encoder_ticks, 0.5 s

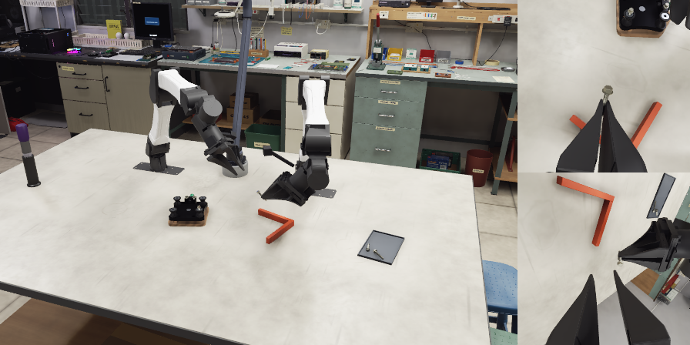R joints 51 28 68 42 77 45, 341 152 179, 25 65 -72, -27 76 59, 24. L joints -17 10 107 65 50 80, 385 251 130, 16 -62 -76, -98 -16 -7, 4. Camera 1578 656 777, -86 -30 -41, -33 94 -1
2626,2367,2821,2522,2928,2558,24,1852,2162,3267,2790,2616,2956,4

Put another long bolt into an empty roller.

2627,2367,2821,2522,2928,2558,24,1925,2093,3356,2778,2553,2983,0
